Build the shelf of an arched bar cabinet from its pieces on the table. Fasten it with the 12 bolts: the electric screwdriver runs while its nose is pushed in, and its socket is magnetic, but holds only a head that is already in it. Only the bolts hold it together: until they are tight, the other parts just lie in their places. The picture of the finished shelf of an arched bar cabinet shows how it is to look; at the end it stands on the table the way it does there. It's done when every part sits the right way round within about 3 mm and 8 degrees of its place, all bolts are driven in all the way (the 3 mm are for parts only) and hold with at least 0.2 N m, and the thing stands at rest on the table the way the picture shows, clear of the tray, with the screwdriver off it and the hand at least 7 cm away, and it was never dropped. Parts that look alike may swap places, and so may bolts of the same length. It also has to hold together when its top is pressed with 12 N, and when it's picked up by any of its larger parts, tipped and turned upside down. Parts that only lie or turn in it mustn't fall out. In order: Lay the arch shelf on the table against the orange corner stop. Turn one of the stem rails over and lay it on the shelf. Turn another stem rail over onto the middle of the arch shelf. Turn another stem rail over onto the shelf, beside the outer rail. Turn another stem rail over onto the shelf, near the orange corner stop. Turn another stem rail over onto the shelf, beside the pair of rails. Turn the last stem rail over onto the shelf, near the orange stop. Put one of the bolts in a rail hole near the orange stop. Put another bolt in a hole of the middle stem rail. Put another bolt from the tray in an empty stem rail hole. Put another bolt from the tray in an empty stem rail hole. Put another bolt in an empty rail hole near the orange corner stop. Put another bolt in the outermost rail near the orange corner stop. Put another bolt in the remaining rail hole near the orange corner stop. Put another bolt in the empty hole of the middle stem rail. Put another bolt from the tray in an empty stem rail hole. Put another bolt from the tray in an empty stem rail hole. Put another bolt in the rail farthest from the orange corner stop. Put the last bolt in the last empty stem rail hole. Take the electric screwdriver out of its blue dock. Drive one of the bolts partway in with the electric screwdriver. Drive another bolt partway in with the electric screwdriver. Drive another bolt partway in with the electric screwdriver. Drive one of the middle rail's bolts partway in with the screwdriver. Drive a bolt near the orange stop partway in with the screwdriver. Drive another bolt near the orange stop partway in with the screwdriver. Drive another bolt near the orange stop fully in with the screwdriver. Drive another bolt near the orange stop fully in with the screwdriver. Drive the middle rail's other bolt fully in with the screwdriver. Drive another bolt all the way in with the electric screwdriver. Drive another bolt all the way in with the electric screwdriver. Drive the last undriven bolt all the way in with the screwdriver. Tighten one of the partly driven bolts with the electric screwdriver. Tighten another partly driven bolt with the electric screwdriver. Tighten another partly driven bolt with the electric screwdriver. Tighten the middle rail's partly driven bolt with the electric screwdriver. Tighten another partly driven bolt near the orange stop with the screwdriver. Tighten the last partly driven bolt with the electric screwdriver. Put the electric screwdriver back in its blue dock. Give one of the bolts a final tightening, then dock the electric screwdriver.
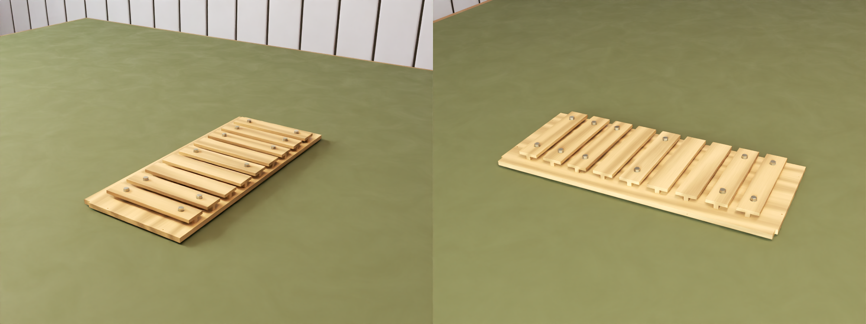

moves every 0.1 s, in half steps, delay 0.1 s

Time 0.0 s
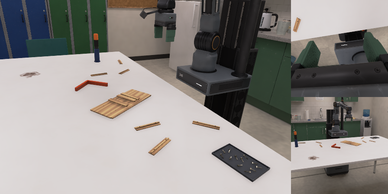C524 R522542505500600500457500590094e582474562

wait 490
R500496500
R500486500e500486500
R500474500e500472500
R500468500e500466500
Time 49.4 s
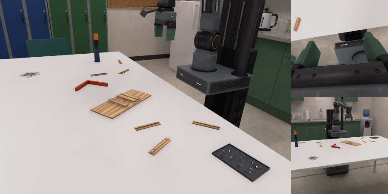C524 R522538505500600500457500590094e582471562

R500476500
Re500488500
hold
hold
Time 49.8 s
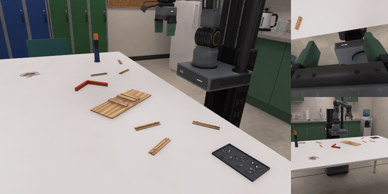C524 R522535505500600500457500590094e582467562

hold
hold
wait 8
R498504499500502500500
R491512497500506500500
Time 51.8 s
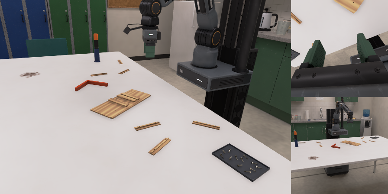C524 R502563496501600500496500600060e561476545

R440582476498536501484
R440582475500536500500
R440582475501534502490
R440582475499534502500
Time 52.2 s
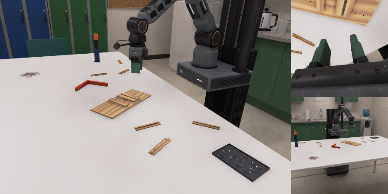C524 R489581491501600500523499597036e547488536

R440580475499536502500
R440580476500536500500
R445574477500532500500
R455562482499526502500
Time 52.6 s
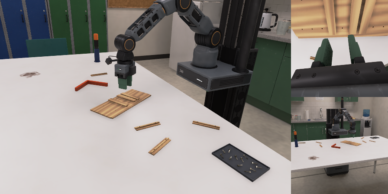C524 R477598486501600500547499588036e535505529

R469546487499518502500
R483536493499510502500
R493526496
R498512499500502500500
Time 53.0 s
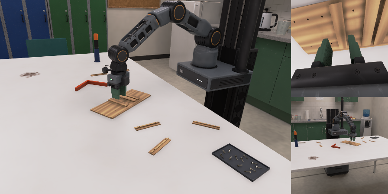C524 R472606484500600500555500584036e531513527

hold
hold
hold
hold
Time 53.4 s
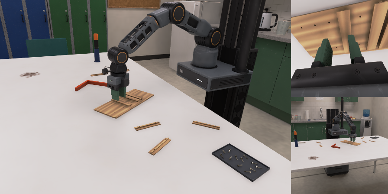C524 R472607484500600500555500583036e531514527

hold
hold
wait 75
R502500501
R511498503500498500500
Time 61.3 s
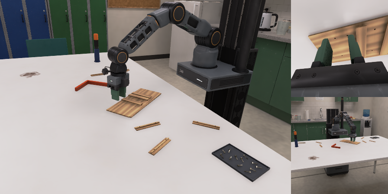C524 R472607484500600500555500583036e531513527

R525496505500496500500
R545492511500494500500
R559490515500492500500
R559490515500492500500
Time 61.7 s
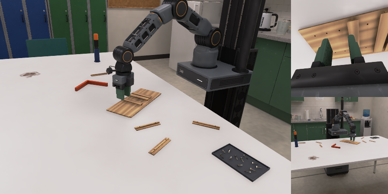C524 R481605486500600500551500586036e536505528

R548494513500494500500
R530506508
R514514504
R502512501
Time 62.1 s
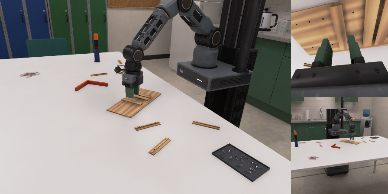C524 R488606488500600500549500587036e539501528

hold
hold
hold
R501500502500498500500
hold
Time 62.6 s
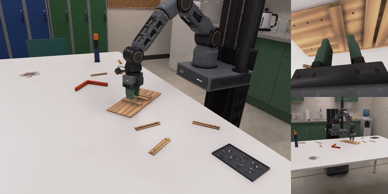C524 R488607488500600500549500587036e539501528

R500500500
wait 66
R500504500
R501508502
R501516502
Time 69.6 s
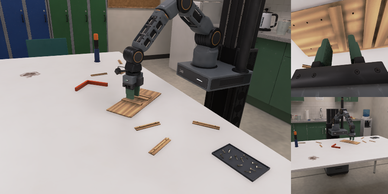C524 R488607488500600500548500587036e538502528

R499524504
R499526502
R501522502500498500500
R502516501
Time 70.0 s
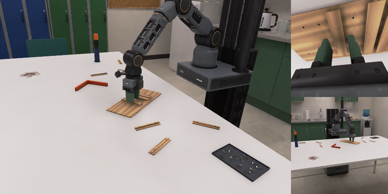C524 R488612489500600500548500588036e537504527

R500510500
hold
hold
R500500500500500500479
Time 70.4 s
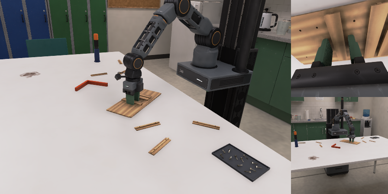C524 R488614489500600500548500588036e536505527

hold
hold
hold
hold
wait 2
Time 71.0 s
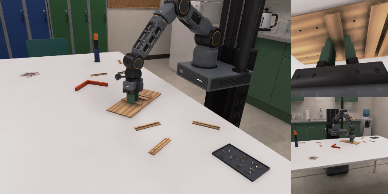C524 R488614489500600500548500588022e536505527

hold
hold
R501500502500500500490
hold
hold
R500500500
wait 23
R500500500500500500500
hold
hold
hold
hold
hold
hold
hold
hold
hold
hold
hold
hold
hold
hold
hold
hold
hold
R500496500
R500488500
R498478501500498500500
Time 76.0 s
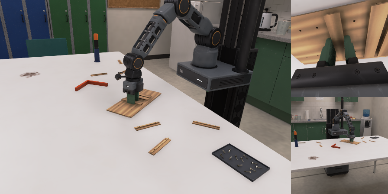C524 R488614489500600500548500588022e537505527

R497470503500494500500
R492472509500484500500
R487480512500474500500
R484490517500464500500
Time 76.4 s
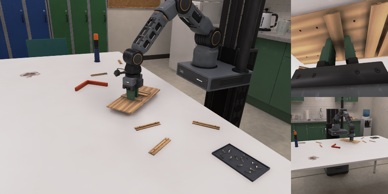C524 R487608490500600499540501592022e538502529

R481494520502458499500
R479496521502456499500
R479498521500456500500
R480498523500454500500
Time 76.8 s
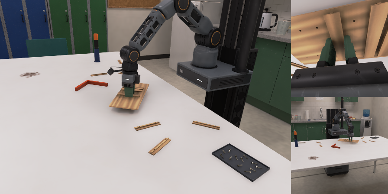C524 R483607494500600500509500600022e536502532

R478498524500454500500
R477500522500454500500
R477500522500454500500
R479500521502454499500
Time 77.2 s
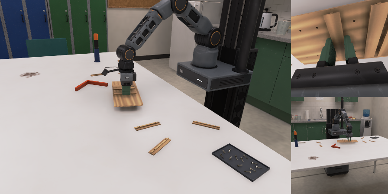C524 R478607499500600499474501597022e533503534

R479500521502456499500
R479500521500454500500
R478498524501454502500
R480498523501454502500
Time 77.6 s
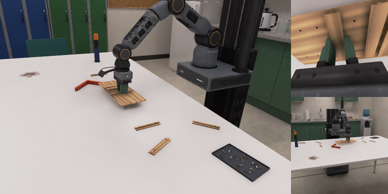C524 R474607504501600500442501582022e531504536

R479498521500454500500
R477500522500456500500
R477500522500456500500
R481500520500456500500
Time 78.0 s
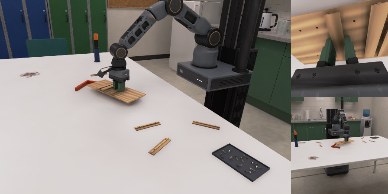C524 R469607509500600500418500557022e529506539

R481500520500458500500
R483502520501466502500
R486506517501478502500
R488510516500488500500
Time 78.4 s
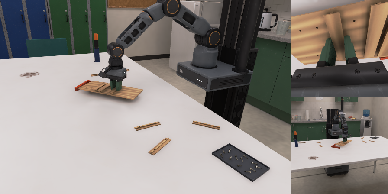C524 R465608513500600500405500532022e527507541

R490516516500494500500
R492518515
R491514513
R493510511
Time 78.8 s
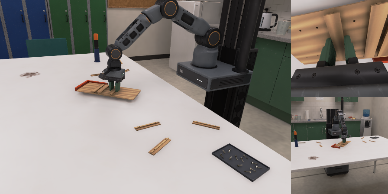C524 R463611516500600500404500528022e525510542

R496508507
hold
hold
hold
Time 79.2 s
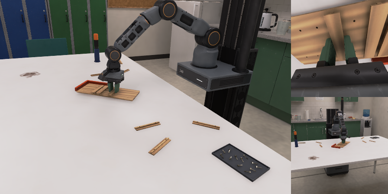C524 R462613518500600500404500528022e524511542

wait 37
R499500502
R498500507
R495500510
R495500510
R495500510
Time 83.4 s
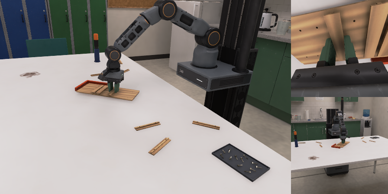C524 R461613519500600500404500528022e524511543

R495500510
R496500507
R497500505
R499500502
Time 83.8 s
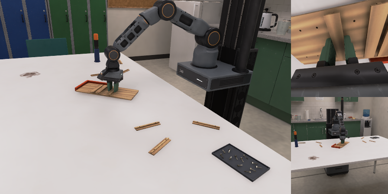C524 R460613521500600500404500528022e523511544

R499502502
hold
R500502500
R500502500
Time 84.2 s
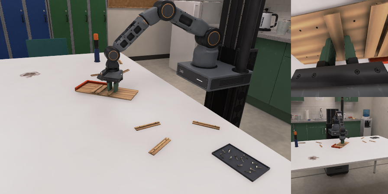C524 R460614521500600500404500528022e523512544

R500504500
R500504500
R500498500
hold
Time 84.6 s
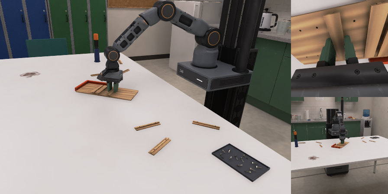C524 R460614521500600500404500528022e523512544

hold
R500500500
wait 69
R500500500500500500514
R500500500500500500508
hold
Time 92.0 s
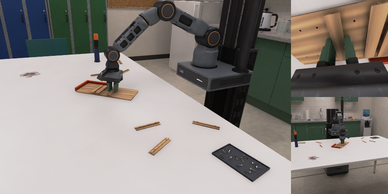C524 R460614521500600500404500528022e523512544

hold
hold
hold
hold
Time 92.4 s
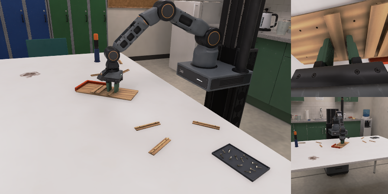C524 R460614521500600500404500528030e523512544

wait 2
R500496500
R500492500
R500484500
R500476500
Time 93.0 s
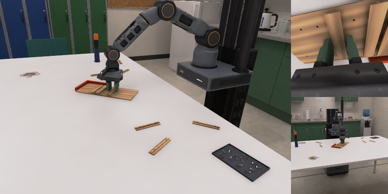C524 R460612521500600500404500528030e523511544

R500476500
R500484500
R498492507500502500500
R497494518498508501500
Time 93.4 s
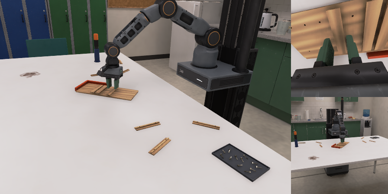C524 R460609522500600500404500528030e524509545

R493494540496516501500
R488494562494526502506
R485492582493534504500
R483488593493538504500
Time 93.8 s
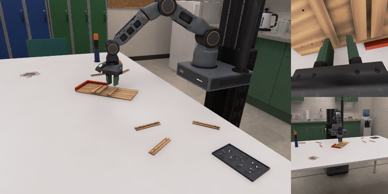C524 R458607534498600496411500545030e524505552

R482488600493542504500
R481492602492542507500
R483494601494542506500
R482494604494542506500
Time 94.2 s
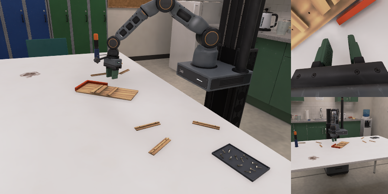C524 R454605556492599491429500571036e524502564

R482496604494542508500
R484496605496542507500
R484496603496542507500
R484498603497544509500
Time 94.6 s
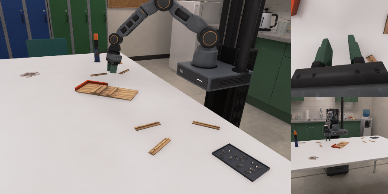C524 R450604579483598491455501589036e524502576

R484500605497544509500
R486498605499542509500
R486498605499542509500
R487498602499542511500
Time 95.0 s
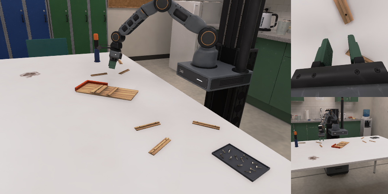C524 R447604602475597496487501599036e525505586

R490498604501542510500
R490496604503542510500
R490496604503542510500
R491496605503542510500
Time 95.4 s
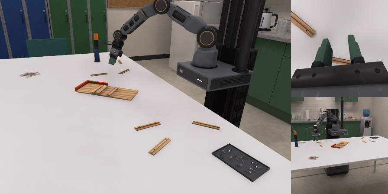C524 R444603625468594506519500598036e525508595

R491496605503542510500
R489496602503542510500
R491498593505540509500
R492498582506534506500
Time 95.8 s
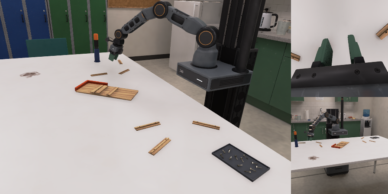C524 R442603647465592518548501588036e525516603

R494498561504526505500
R495500539503516503500
R498500520502508501500
R500500506
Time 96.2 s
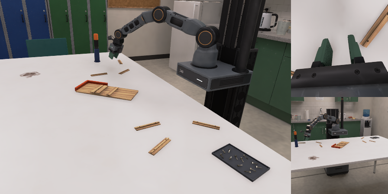C524 R441602656466591525560500580036e525521606

hold
hold
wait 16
R497500497 B500500504
R495500489500498500500 B500500510
